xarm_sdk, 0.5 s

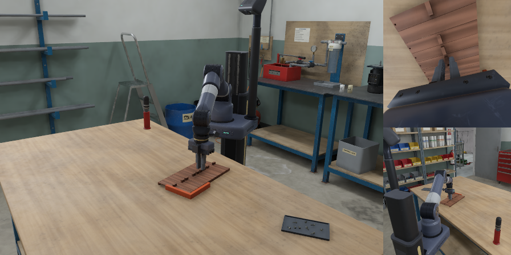R 672 179 39, 0 0 -100, 15 99 0, 14. Base. Camera 1920 819 660, -84 -46 -30, -48 88 0
arm.set_servo_cartesian([672.4, 178.6, 38.6, 180.0, 0.3, 171.3])
arm.set_gripper_position(106)
base.move(0.0, 0.0, 0.0)

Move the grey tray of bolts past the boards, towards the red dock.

arm.set_servo_cartesian([671.7, 178.1, 51.4, 180.0, 0.2, 171.3])
base.move(-0.2, -0.2, 0.0)
